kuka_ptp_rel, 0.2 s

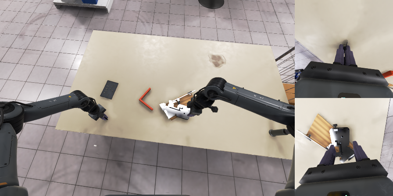R joints 70 50 -99 101 -68 -17 59, 421 -270 148, 1 0 -100, -98 18 -1, 55. L joints 70 42 -125 76 -40 11 0, 402 309 16, -16 -20 -97, 79 -61 0, 8. Torso joints 544. Base. Head 0 69. Camera 216 0 891, 36 0 -93, 0 -100 0

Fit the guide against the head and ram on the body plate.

R: PTP_REL {A1 -0.19, A2 0.03, A3 0.16, A4 0.26, A5 0.29, A6 0.12, A7 0.07}
L: PTP_REL {A1 0.86, A2 0.71, A3 0.16, A4 1.45, A5 -0.70, A6 -0.43, A7 0.28}
L: GRIP(6.2)
